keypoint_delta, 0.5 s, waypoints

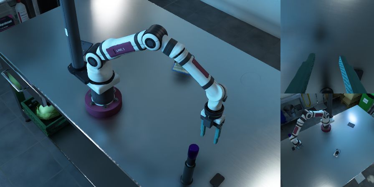R 282 1019 728, 5 100 -5, 76 -8 -65, 48. Camera 1102, 1 73 69, 100 -1 0

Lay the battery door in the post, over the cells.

R515528366508501498501498490
